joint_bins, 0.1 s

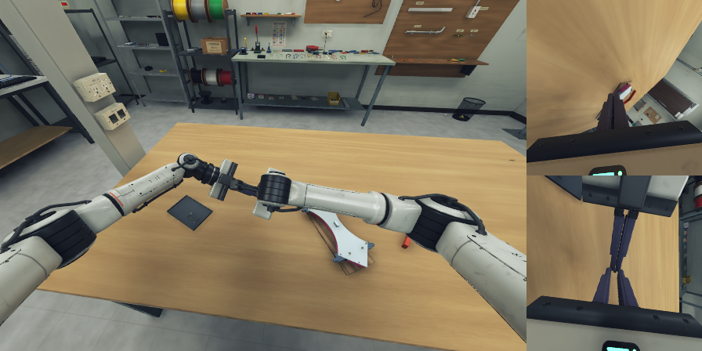R joints 63 18 -81 101 -151 84 9, 541 -5 96, 60 7 -80, 77 -33 55, 15. L joints 58 27 -69 60 -59 60 59, 561 13 81, 0 -85 -53, 77 -34 54, 2. Torso joints 356. Base. Head 0 44. Camera 152 0 569, 72 0 -69, 0 -100 0

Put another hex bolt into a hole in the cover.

128 128 128 128 128 128 128 0 128 128 128 128 128 128 128 33 128 128 128 128 128 128
